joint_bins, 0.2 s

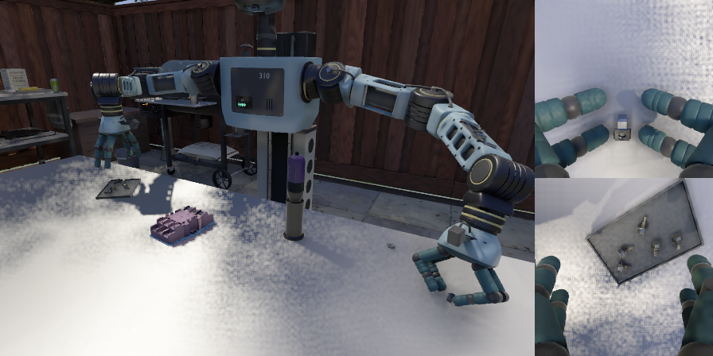R joints 54 78 -53 119 85 -95 29, 401 -330 91, 0 0 -100, 99 17 0, 112, tips 19 -66 131, 19 66 131, -19 66 131, -19 -66 131. L joints 41 78 -51 60 107 -61 36, 485 594 3, 38 -18 -91, -42 -91 0, 25, tips 19 21 109, 19 -21 109, -19 -20 108, -19 21 108. Torso joints 592. Base. Camera 1002 543 375, -82 -46 -34, -49 87 1

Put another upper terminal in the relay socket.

128 128 128 128 128 128 128 255 128 128 128 128 128 128 128 128 128 128 128 128 128 129 128 129 128 128 129 37 128 126 128 128 130 128 128 130 128 128 126 128 128 128 128 128
